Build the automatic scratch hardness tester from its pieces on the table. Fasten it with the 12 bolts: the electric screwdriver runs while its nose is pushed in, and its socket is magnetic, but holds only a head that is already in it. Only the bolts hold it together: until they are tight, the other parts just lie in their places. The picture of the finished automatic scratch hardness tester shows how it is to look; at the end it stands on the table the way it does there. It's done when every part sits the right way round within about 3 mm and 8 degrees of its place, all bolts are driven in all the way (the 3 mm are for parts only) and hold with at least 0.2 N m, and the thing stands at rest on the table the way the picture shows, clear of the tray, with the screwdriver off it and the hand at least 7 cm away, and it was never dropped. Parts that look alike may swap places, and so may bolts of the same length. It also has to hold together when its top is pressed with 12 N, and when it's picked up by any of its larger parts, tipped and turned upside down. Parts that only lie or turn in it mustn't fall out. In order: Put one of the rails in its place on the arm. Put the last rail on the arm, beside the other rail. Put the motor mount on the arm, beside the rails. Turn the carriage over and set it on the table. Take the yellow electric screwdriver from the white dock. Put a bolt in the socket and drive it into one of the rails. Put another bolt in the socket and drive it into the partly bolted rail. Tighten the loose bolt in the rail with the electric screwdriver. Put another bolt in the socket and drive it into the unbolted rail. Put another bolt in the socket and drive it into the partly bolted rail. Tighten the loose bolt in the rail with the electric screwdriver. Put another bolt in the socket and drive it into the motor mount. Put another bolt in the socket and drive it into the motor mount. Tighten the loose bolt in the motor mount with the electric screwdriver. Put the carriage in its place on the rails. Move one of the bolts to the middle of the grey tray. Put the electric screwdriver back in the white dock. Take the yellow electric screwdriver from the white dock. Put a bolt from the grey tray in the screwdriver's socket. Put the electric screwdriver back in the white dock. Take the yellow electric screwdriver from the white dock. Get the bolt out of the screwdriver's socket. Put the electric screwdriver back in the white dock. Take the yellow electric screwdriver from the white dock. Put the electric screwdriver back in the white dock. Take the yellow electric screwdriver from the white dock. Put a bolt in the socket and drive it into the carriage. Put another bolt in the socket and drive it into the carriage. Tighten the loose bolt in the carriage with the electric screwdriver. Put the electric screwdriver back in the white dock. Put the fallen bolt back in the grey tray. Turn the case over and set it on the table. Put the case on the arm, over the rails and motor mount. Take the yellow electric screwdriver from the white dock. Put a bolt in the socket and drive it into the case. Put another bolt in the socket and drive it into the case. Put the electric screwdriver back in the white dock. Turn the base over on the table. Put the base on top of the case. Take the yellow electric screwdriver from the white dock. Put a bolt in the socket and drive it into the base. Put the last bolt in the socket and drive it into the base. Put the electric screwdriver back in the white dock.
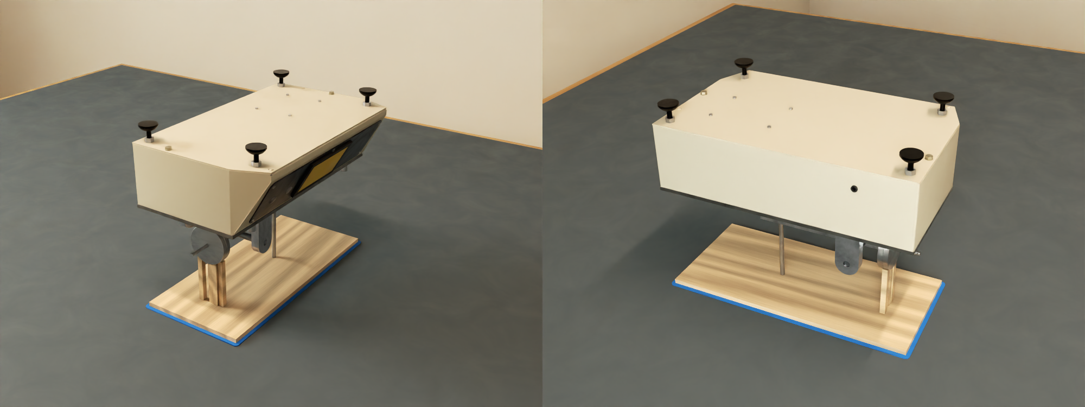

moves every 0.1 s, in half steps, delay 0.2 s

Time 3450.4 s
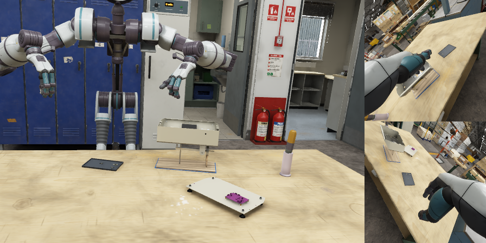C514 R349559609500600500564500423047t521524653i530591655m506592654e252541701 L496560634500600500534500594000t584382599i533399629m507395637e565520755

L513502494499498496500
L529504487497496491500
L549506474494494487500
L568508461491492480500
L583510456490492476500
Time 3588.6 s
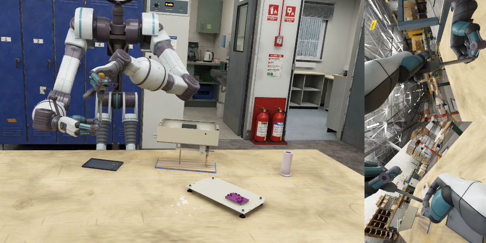C514 R420584570594501533533514406000t526549634i528564635m509555583e333588687 L429546556547542422582513556000t585382598i531455588m507451579e506555686

Ri500499500
Rm500500503
hold
hold
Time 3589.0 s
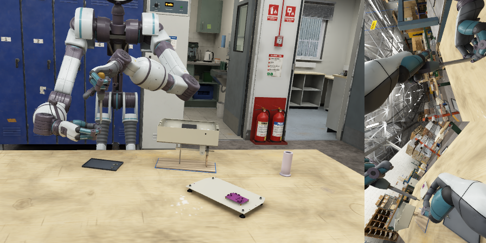C514 R420588570594501533532514407000t525550633i528564635m509555585e334588687 L429545556547542422582513556000t585382598i531455588m507451579e506555686

Rm500500501
hold
hold
hold
Rm500500501
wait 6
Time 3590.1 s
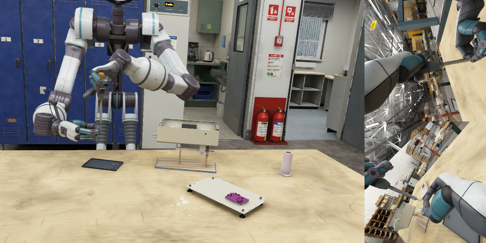C514 R420588570594501533532514406000t525550633i528564635m509555588e334588687 L429545556547542422582513556000t585382598i531455588m507451579e506555686

hold
hold
hold
hold
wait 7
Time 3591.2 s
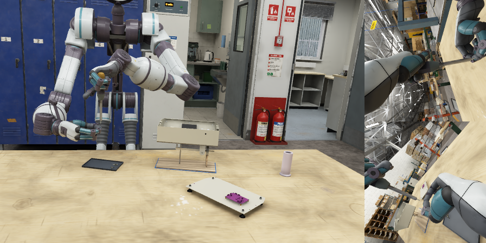C514 R420588570594501533532514406000t525550633i528564635m509555588e334588687 L429545556547542422582513556000t585382598i531455588m507451579e506555686

hold
hold
hold
hold
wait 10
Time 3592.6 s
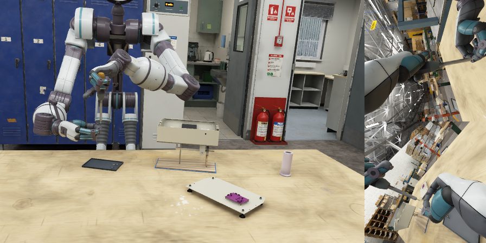C514 R420588570594501533532514406000t525550633i528564635m509555588e334588687 L429545556547542422582513556000t585382598i531455588m507451579e506555686

hold
hold
hold
hold
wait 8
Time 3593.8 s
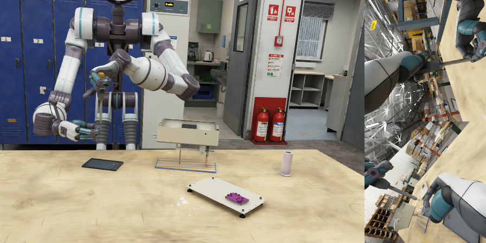C514 R420588570594501533532514406000t525550633i528564635m509555588e334588687 L429545556547542422582513556000t585382598i531455588m507451579e506555686

hold
hold
hold
hold
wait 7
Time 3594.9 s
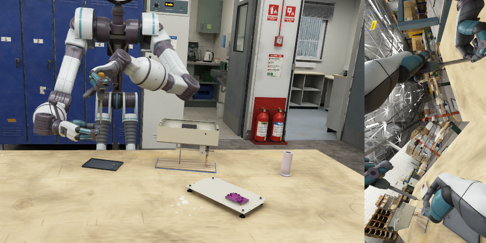C514 R420588570594501533532514406000t525550633i528564635m509555588e334588687 L429545556547542422582513556000t585382598i531455588m507451579e506555686

hold
hold
hold
hold
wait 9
